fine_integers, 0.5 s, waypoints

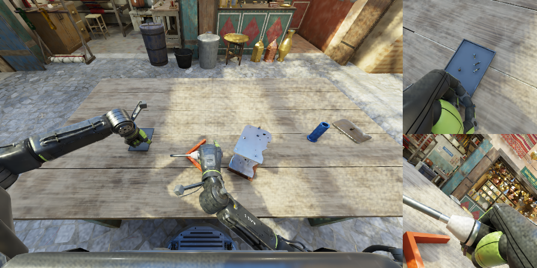R 419 -15 90, 64 -3 -77, 77 8 63, 0, tips 15 41 123, 21 47 124, 4 45 121, -12 47 122, -27 89 109. L 492 244 53, -1 -47 -88, -53 -75 40, 0, tips 18 -40 106, 19 -52 108, 7 -45 63, -10 -43 56, -22 -42 51. Base. Head 0 50. Camera 99 2 590, 64 0 -77, 0 -100 0
41945,-1525,8971,17425,18673,5963,0,1474,4112,12268,2096,4736,12440,402,4479,12145,-1197,4717,12185,-2744,8911,10924,49176,24372,5303,25636,-7410,1734,0,1782,-3964,10585,1905,-5205,10760,692,-4464,6267,-979,-4271,5626,-2199,-4205,5117,0,0,0,8,8719

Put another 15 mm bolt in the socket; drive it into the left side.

41920,-1538,9045,17453,18692,5952,0,2346,6592,11155,1804,2226,10958,429,4336,12060,-1203,4735,12194,-2720,8923,10948,46167,20292,7165,20009,-11645,1101,55,1798,-4363,10385,1947,-4715,10457,687,-4466,6258,-992,-4307,5655,-2172,-4212,5129,-2,6,2,12,8719
